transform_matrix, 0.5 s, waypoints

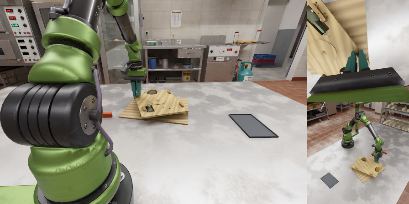R 472 -60 57, 0 0 -100, 22 98 0, 11. Camera -174 -122 314, 90 -2 -43, -3 -100 -1
matrix: -0.976 0.216 0.003 0.472 0.216 0.976 -0.003 -0.060 -0.003 -0.003 -1.000 0.057; gripper: 0.011

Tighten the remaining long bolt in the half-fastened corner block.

matrix: -0.852 -0.523 0.005 0.472 -0.523 0.852 -0.001 -0.063 -0.003 -0.004 -1.000 0.058
